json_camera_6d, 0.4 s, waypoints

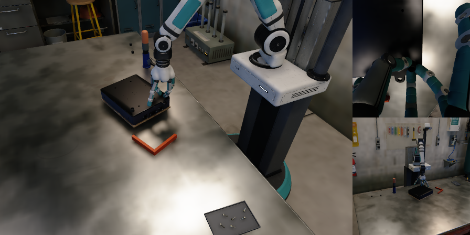R -61 -111 1196, -3 76 65, 97 19 -18, 10, tips 0 -12 145, 97 -32 140, 8 11 146, -8 11 146, -97 -32 141. Base. Camera 773, 2 -76 -65
{"arm": {"position": [-0.061, -0.111, 1.196], "rotation": [0.256, -0.624, 0.738, 0.966, 0.186, -0.178], "gripper": 0.010, "thumb": [0.000, -0.012, 0.145], "index": [0.097, -0.032, 0.140], "middle": [0.008, 0.011, 0.146], "ring": [-0.008, 0.011, 0.146], "little": [-0.097, -0.032, 0.141]}, "base": [0.000, 0.000, 0.000]}

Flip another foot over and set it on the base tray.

{"arm": {"position": [-0.061, -0.111, 1.196], "rotation": [0.257, -0.624, 0.738, 0.966, 0.187, -0.178], "gripper": 0.013, "thumb": [0.000, -0.013, 0.145], "index": [0.099, -0.032, 0.140], "middle": [0.009, 0.012, 0.145], "ring": [-0.009, 0.012, 0.146], "little": [-0.098, -0.032, 0.141]}, "base": [0.000, 0.000, 0.000]}
